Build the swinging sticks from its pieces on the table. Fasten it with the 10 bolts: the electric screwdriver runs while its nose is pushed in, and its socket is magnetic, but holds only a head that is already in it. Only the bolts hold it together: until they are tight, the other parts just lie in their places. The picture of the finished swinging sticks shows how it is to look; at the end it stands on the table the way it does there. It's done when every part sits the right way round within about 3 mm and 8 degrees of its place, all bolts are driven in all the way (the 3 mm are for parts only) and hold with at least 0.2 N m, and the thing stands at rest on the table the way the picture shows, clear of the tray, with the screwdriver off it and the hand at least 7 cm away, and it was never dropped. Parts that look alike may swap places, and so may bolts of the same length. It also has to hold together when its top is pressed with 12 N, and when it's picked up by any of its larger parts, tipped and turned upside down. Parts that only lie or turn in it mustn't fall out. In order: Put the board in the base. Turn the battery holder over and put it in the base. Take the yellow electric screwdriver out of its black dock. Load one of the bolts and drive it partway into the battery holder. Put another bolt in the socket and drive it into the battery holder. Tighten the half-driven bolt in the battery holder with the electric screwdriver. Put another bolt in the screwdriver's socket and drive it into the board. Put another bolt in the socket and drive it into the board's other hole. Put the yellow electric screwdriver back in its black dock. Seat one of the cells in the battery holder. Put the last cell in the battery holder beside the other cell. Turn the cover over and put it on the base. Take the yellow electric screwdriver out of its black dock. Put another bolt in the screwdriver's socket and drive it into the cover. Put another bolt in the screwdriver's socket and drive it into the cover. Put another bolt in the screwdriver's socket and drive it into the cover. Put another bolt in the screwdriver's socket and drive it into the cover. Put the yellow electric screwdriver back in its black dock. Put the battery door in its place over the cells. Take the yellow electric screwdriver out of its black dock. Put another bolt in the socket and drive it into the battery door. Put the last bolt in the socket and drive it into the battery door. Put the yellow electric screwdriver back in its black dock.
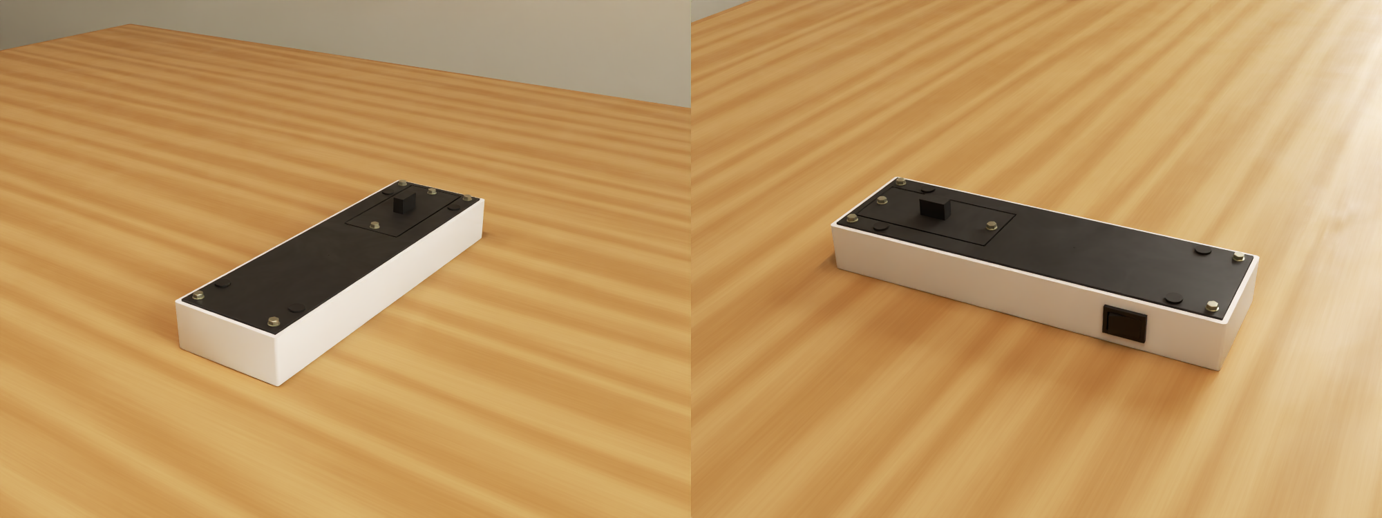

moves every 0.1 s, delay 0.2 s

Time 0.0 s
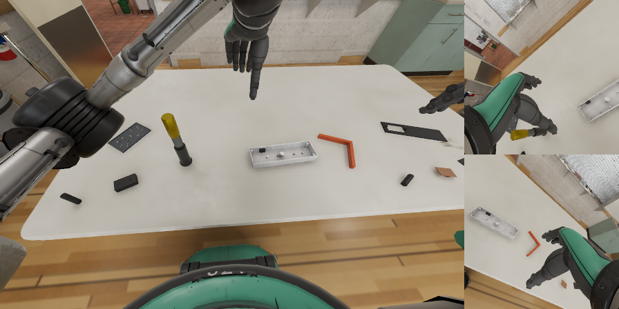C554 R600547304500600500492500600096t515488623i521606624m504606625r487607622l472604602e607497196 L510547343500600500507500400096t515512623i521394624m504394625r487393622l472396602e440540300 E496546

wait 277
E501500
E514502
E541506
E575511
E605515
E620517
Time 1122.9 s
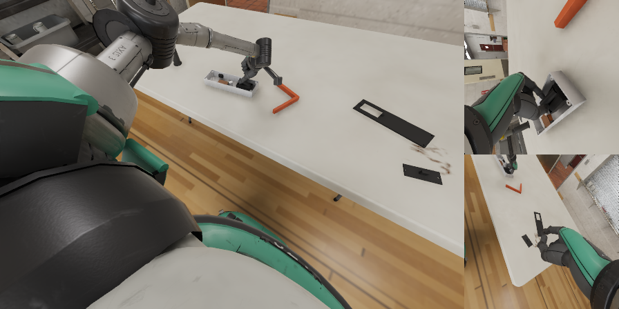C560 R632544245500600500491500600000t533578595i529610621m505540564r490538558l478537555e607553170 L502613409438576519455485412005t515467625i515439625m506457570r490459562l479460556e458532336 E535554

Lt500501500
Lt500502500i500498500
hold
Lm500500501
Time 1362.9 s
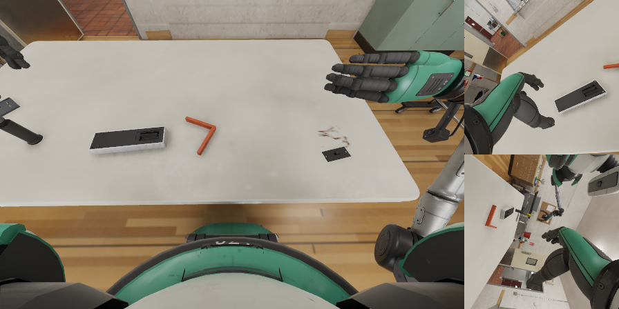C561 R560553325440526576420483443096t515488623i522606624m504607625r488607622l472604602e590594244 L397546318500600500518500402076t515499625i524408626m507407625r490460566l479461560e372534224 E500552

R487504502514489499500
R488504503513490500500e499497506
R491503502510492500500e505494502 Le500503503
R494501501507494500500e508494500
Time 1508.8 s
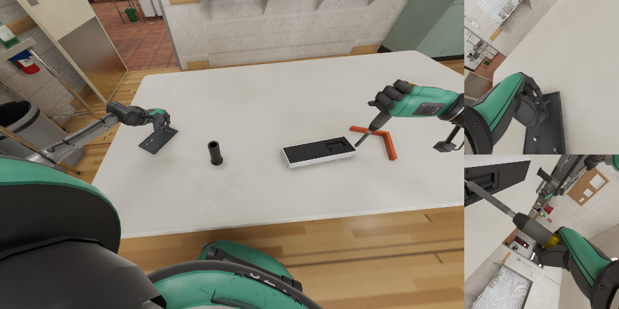C555 R599569351481511598402508480000t536565602i519535571m506534570r491531566l478530563e600577236 L420618373502600509484509402001t517465606i518441608m506457574r490460566l478461559e383559267 E520546

Rl499508482
Rr499512485
hold
Ri502509486
hold
hold
Rm499511486l500508482
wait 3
Rt498506496
hold
hold
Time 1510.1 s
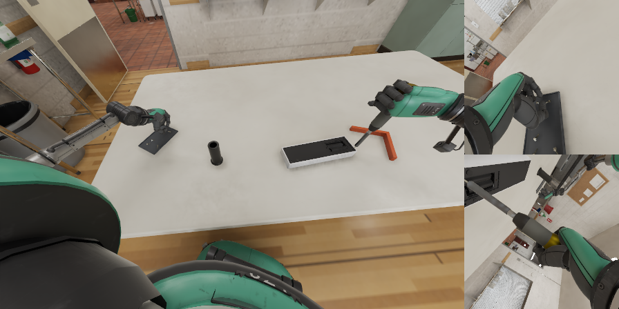C555 R599569351481511598402508480000t536565602i520535571m505534570r491531566l478530563e600577236 L420618373502600509484509402001t517465606i518441608m506457574r490460566l478461559e383559267 E520546

hold
hold
Rm500511486
Rl500509482
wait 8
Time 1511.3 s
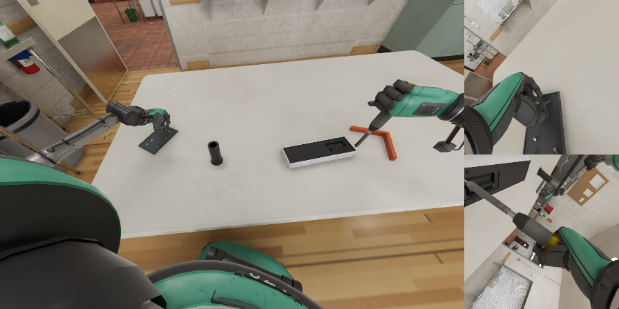C555 R599569351481511598402508480000t536565601i520535571m506534570r491531566l478530563e600577236 L420618373502600509484509402001t517465606i518441608m506457574r490460566l478461559e383559267 E520546

Rm500511487
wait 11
Rm499511487
hold
hold
hold
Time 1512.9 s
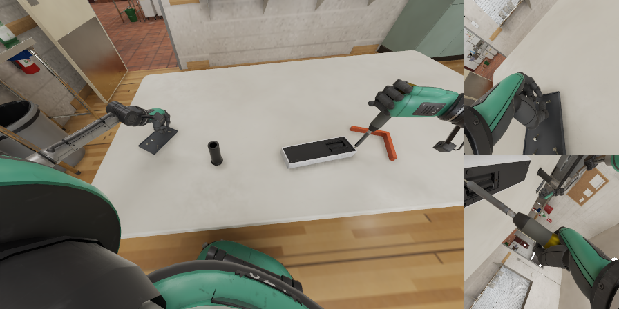C555 R599569351481511598402508480000t536565601i520535571m505534570r491531566l478530563e600577236 L420618373502600509484509402001t517465606i518441608m506457574r490460566l478461559e383559267 E520546

hold
hold
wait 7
Rt497506497
Rl499508482
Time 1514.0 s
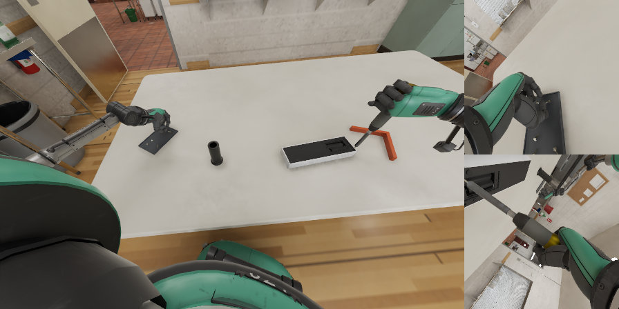C555 R599569351481511598402508480000t536565601i520535571m505534570r491531566l478530563e600577236 L420618373502600509484509402001t517465606i518441608m506457574r490460566l478461559e383559267 E520546

hold
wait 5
R501500500m500511486l500509482
R502502500
R502503500
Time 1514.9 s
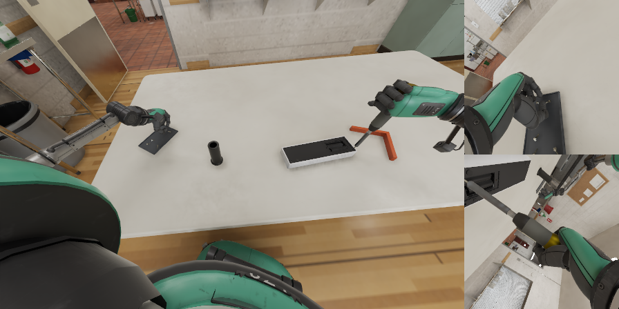C555 R599569351481511598402508480000t536565602i520535571m505534570r491531566l478530563e600577236 L420618373502600509484509402001t517465606i518441608m506457574r490460566l478461559e383559267 E520546

R501503500
R500503500
hold
R500502499
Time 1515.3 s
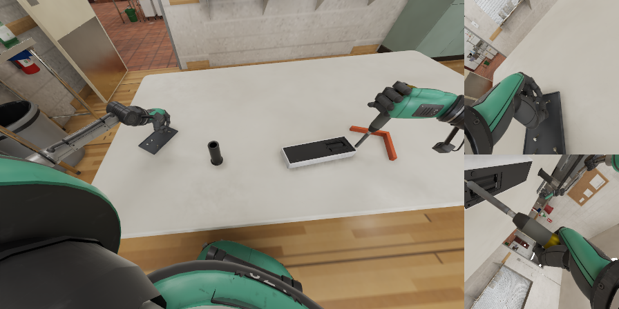C555 R600570351481511598402508480000t536565602i520535571m506534570r491531566l478530563e600577236 L420618373502600509484509402001t517465606i518441608m506457574r490460566l478461559e383559267 E520546

R500501499i502510487
R499501499t498506496
R499500500
hold
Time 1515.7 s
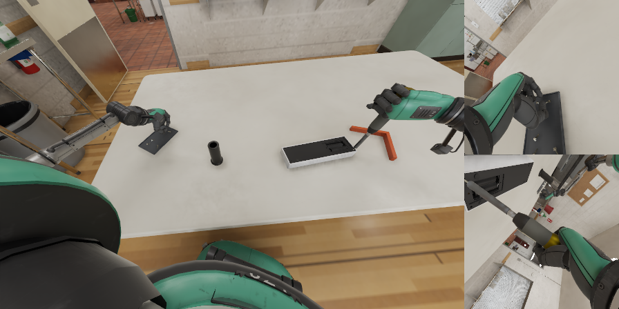C555 R600571351481511598402508480000t536565602i520535571m506534570r491531566l478530563e600578236 L420618373502600509484509402001t517465606i518441608m506457574r490460566l478461559e383559267 E520546

R500500499
hold
R500500499
R500500500
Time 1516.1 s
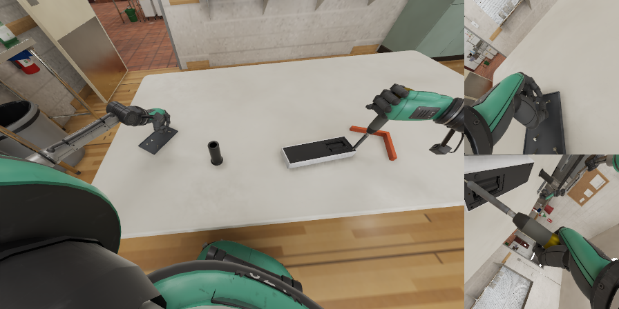C555 R599572351481511598402508480000t537565602i520535571m506534570r491531566l478530563e599578236 L420618373502600509484509402001t517465606i518441608m506457574r490460566l478461559e383559267 E520546

R500501500
hold
R499501499
hold
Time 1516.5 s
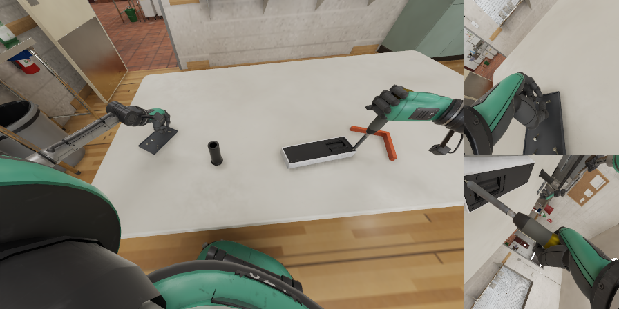C555 R600572351481511598402508480000t537565602i520535571m506534570r491531566l478530563e599578236 L420618373502600509484509402001t517465606i518441608m506457574r490460566l478461559e383559267 E520546

R500501500
hold
R500499500i501509486
Rt497506497
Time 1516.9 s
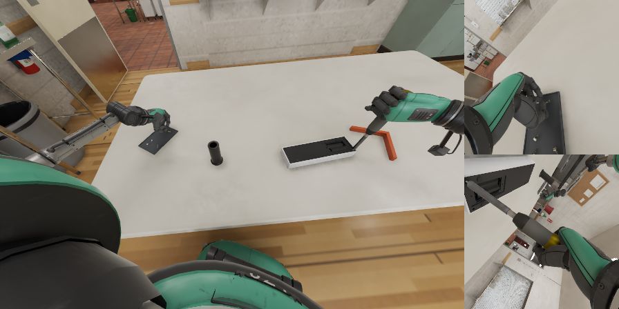C555 R599573351481511598402508480000t537565602i520535571m506534570r491531566l478530563e599578236 L420618373502600509484509402001t517465606i518441608m506457574r490460566l478461559e383559267 E520546

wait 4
Rm499511487
Rr498511485
R500500500
R500502500
R500504501
R499505501
R499505501
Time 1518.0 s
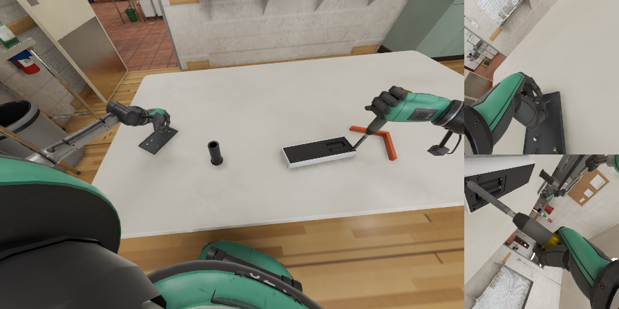C555 R600573351481511598402507480000t536565602i519535571m505534570r491531566l478530563e599578236 L420618373502600509484509402001t517465606i518441608m506457574r490460566l478461559e383559267 E520546

hold
R500504501m500511487
Ri502509487
R500504501
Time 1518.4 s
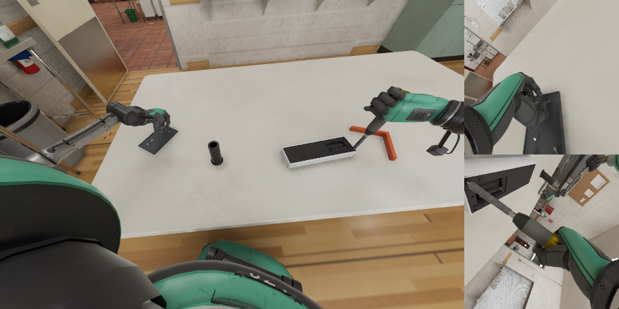C555 R599574351481512598402508480000t536565602i519535571m505534570r491531566l478530563e599578237 L420618373502600509484509402001t517465606i518441608m506457574r490460566l478461559e383560267 E520546

R500505501
hold
R499504500r499512485
hold
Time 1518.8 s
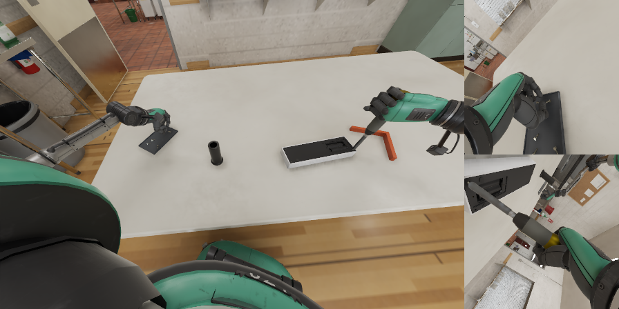C555 R600574352481512597402508480000t536565602i520535571m505534570r491531566l478530563e599578237 L420618373502600509484509402001t517465606i518441608m506457574r490460566l478461559e383559267 E520546

R500504500
hold
R501505500
hold
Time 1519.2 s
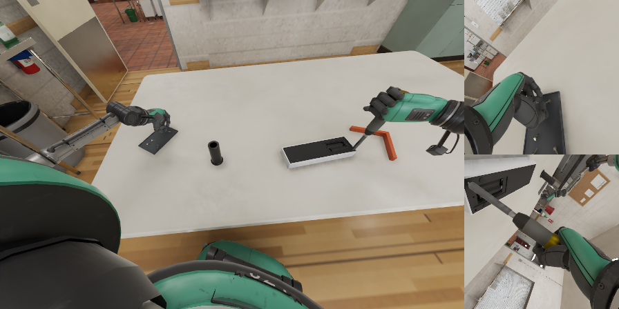C555 R599574352481512597402508480000t536565602i520535571m505534570r491531566l478530563e599578237 L420618373502600509484509402001t517465606i518441608m506457574r490460566l478461559e383559267 E520546

R500504501
R499504501
hold
R500505500t498506496
